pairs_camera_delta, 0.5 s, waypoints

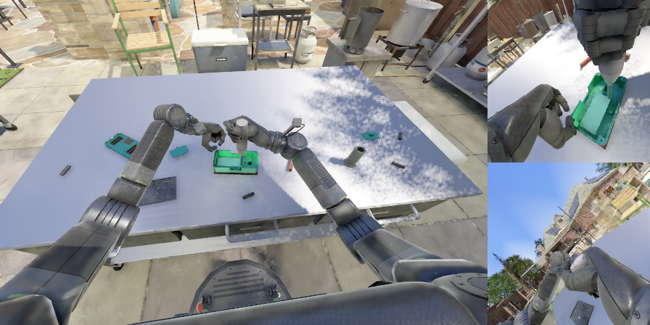R -60 -83 520, -88 31 -36, -44 -82 36, 0, tips 37 64 103, 20 35 75, 5 32 74, -8 28 71, -20 28 68. L -100 -56 694, 19 71 68, -62 63 -48, 1, tips 18 -35 106, 18 -60 108, 6 -44 72, -10 -41 65, -21 -39 58. Base. Head -7 50. Camera 590, 1 -60 -80

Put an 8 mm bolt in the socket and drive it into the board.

R: position x=-1 y=-4 z=-4 rotation rx=+0.2 ry=+0.3 rz=-0.3 thumb thumb_x=-2 thumb_y=+10 thumb_z=-6 index index_x=+1 index_y=+7 index_z=-22 middle middle_x=+0 middle_y=+11 middle_z=-21 ring ring_x=-2 ring_y=+12 ring_z=-22 little little_x=-3 little_y=+13 little_z=-21 | L: position x=+0 y=+0 z=+0 grip=+1 thumb thumb_x=+0 thumb_y=+1 thumb_z=+0 index index_x=+0 index_y=+1 index_z=+0 middle middle_x=+0 middle_y=+0 middle_z=+1 ring ring_x=+0 ring_y=+0 ring_z=+0 little little_x=+0 little_y=+0 little_z=+0 | base forward=+0 left=+0 turn_left=+0.0
